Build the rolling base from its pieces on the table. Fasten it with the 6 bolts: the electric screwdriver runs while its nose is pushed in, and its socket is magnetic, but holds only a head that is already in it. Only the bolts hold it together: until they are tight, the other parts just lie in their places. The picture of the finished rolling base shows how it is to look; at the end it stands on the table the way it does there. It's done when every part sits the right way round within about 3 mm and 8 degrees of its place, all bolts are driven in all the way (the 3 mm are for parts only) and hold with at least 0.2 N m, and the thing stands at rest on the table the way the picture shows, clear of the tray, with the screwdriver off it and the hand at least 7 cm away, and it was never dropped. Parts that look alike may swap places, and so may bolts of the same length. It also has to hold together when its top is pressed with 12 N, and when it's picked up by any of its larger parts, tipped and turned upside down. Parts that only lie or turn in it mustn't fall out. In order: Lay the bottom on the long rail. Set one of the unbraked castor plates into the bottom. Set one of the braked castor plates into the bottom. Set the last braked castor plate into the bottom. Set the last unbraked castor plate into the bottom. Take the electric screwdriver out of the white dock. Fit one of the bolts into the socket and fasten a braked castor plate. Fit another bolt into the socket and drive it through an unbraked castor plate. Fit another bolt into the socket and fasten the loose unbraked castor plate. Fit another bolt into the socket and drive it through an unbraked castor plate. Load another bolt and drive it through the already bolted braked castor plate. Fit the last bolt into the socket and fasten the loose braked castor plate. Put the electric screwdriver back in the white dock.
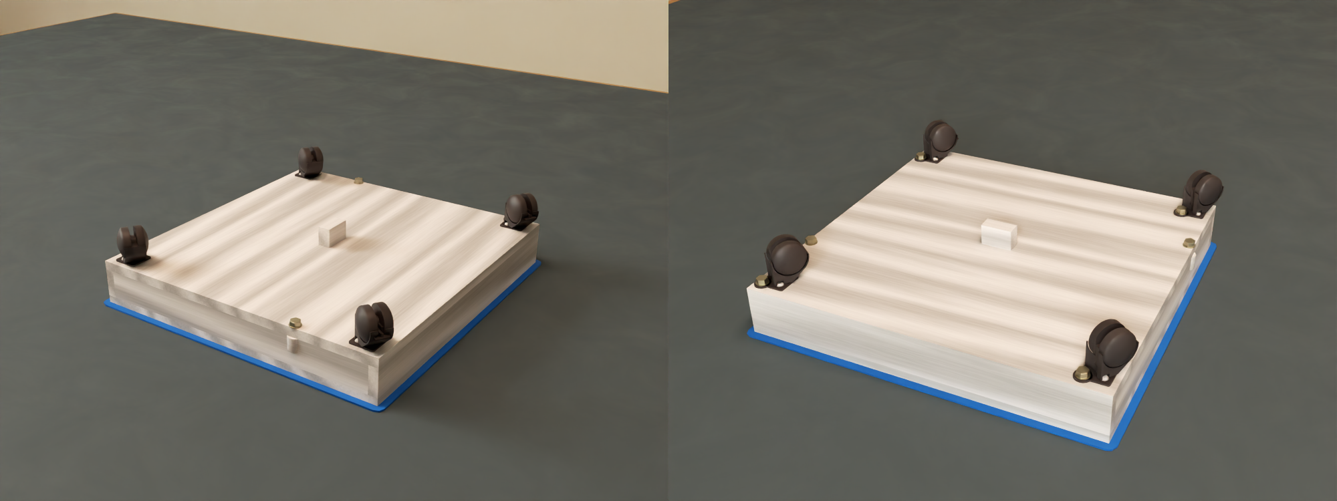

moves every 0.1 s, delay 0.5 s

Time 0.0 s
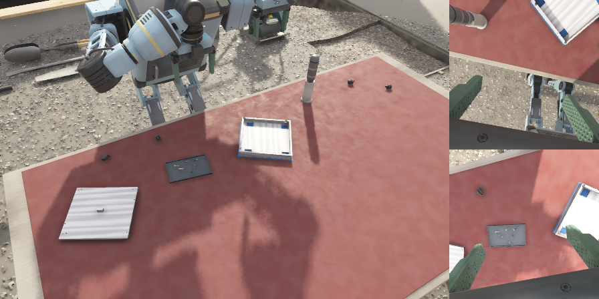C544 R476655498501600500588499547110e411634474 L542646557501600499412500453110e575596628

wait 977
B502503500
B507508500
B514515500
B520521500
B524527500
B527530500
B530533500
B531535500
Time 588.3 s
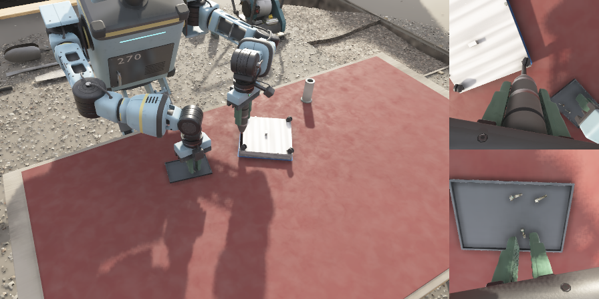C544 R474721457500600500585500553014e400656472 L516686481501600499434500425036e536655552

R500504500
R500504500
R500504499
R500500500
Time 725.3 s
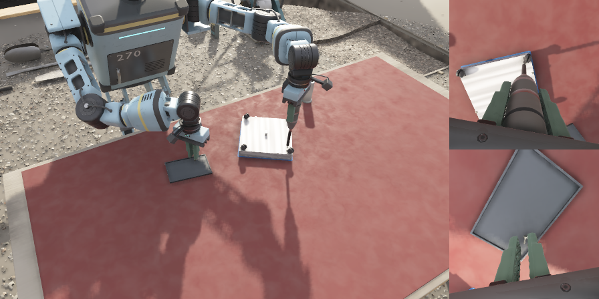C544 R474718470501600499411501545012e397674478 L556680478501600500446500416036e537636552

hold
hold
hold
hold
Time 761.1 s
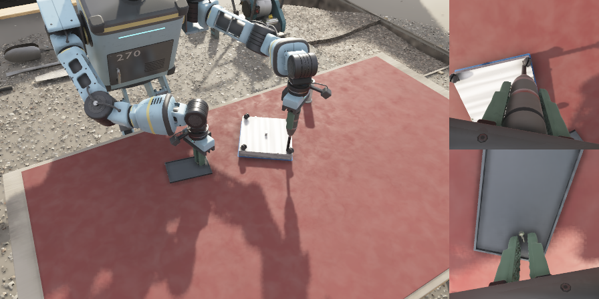C544 R479724470500600500431500572012e402674482 L557686477501600499446500416036e534648549

R501500500500500500488
hold
hold
hold
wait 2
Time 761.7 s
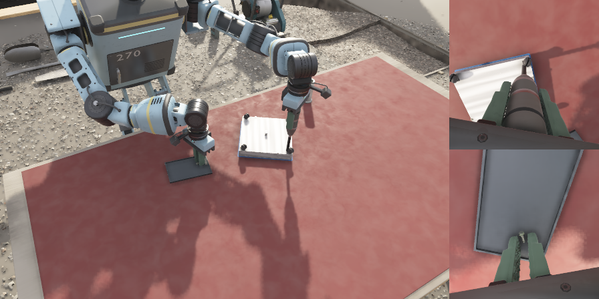C544 R479724470500600500431500572012e403674482 L557686477501600499446500416036e534648549

hold
hold
R500501499
hold
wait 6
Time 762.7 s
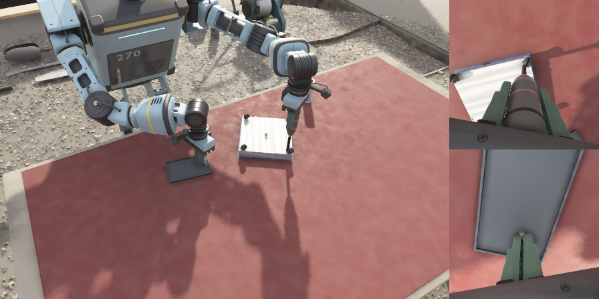C544 R479724470500600500431500572002e403674482 L557686477501600499446500416036e534648549

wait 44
L501506500500499500500
L501505501500496500500
L500503501500494500500
L500501500
L501500500
L501498500
L500497501
L500495500
L500493500
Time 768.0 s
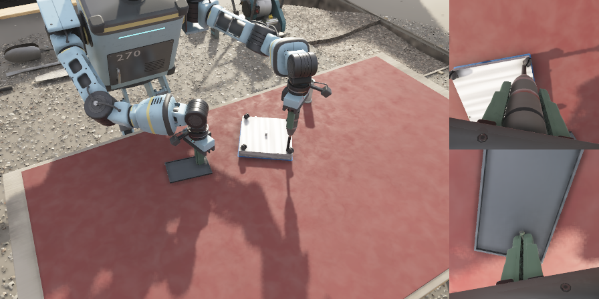C544 R479724470500600500431500572002e403674482 L557686477501600499451500413036e534648550

hold
hold
hold
hold
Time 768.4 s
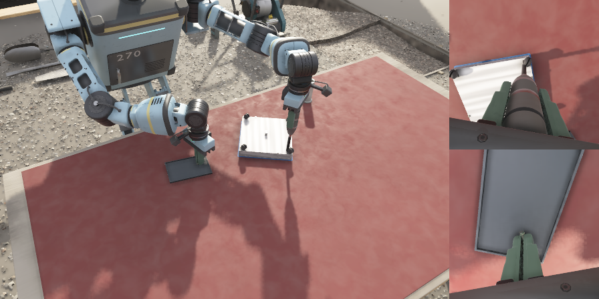C544 R479724469500600500431500572002e403674482 L557685477501600499451500413036e534648550

Le495509496
hold
hold
hold
hold
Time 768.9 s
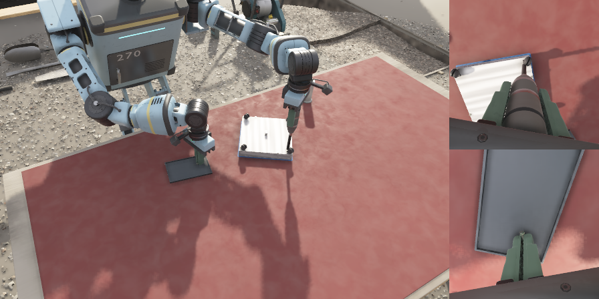C544 R479724469500600500431500572002e403674482 L557684477501600499451500413036e534647549

hold
hold
hold
hold
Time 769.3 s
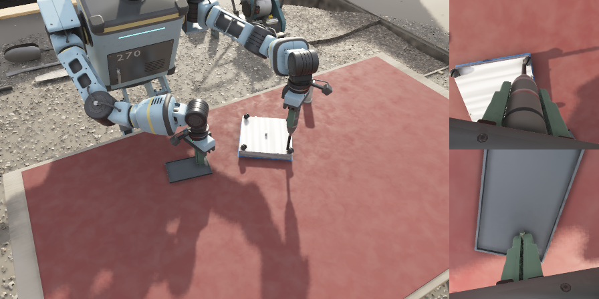C544 R479724469500600500431500572002e403674482 L557684477501600499451500413036e533649548

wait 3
R500500501
R500493501
R500483501500499499500
R501475502500493497500
R503474504500486494500
R505477506500479491500
R506482508499476490500
R507485509498475489500
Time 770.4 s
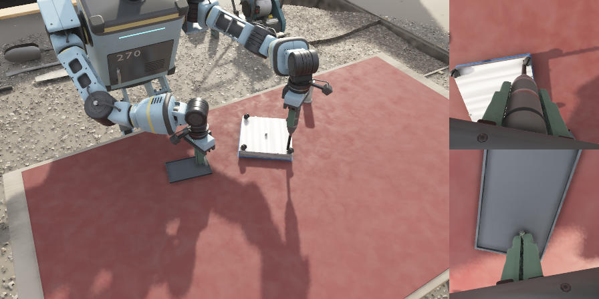C544 R479722470500600500431500572002e403673481 L557684477501600499451500413036e533649548

R508486510497475489500
R508487511496475488500
R508488512495475488500
R509490513494476488500
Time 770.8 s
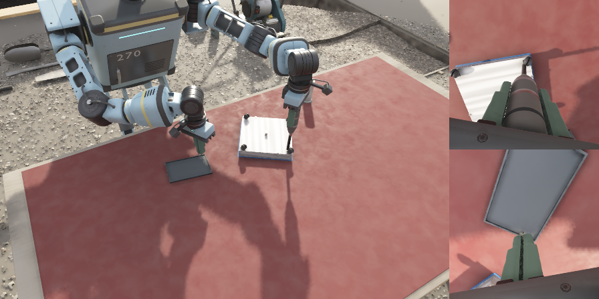C544 R481712472510599500416508554002e400671478 L557684477501600499451500413036e533649548

R510491514493476489500
R511493514492477489500
R511493514491477488500
R510494514490477488500
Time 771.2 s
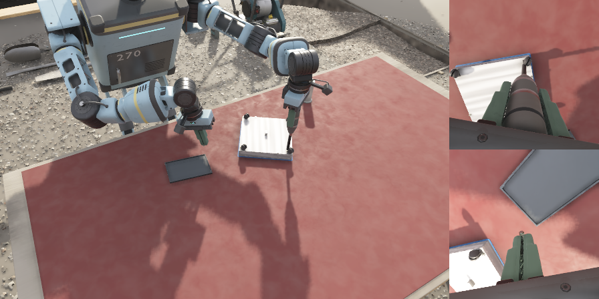C544 R484706476526596501405526519002e395671476 L557684477501600499451500413036e533649548

R510495515489478488500
R511495516489478488500
R512495515488478488500 L500498501
R512496514486479488500 L500491501
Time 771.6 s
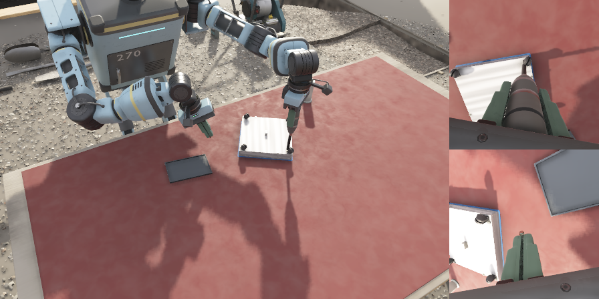C544 R489702482541591502411541482002e392671474 L557684477501600499451500413036e533649548

R512497514486480487500 L500481501
R512497514485481487500 L498470503500499501500
R512497513484481488500 L495464506499499502500
R513497513483482488500 L489460514497500505500e513486514
